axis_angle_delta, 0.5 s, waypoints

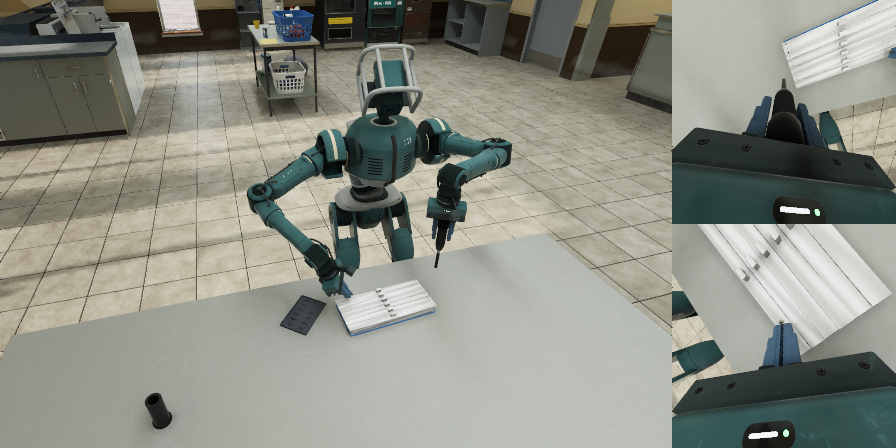R 462 -272 59, 0 48 -88, 90 -39 -21, 2. L 500 21 265, 0 0 -100, -50 -87 0, 35. Base. Camera 1366 -572 999, -79 23 -57, 28 96 0

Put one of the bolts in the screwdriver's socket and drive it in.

right position: 2.6 12.8 2.0; rotation: 0.89 -0.32 0.32 34.7; gripper: 0.0
left position: -0.1 -0.1 0.1; rotation: 0.42 0.91 -0.07 0.1; gripper: 0.0
base: 0.0 0.0 0.0
